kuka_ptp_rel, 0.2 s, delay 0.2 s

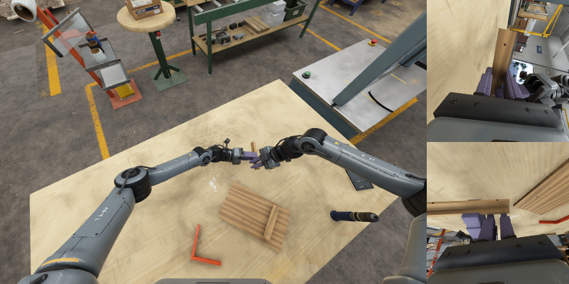R joints 70 57 -94 101 -52 13 30, 433 -200 101, -6 54 -84, -98 -18 -4, 15. L joints 50 8 -91 61 -10 27 -45, 479 -207 86, 2 -97 -22, 1 -22 97, 28. Torso joints 437. Base. Head 0 64. Camera 222 0 789, 44 0 -90, 0 -100 0

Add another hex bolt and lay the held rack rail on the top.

R: PTP_REL {A1 0.58, A2 0.52, A3 0.36, A4 0.64, A5 -0.70, A6 0.29, A7 0.35}
R: GRIP(14.0)
L: GRIP(0.0)
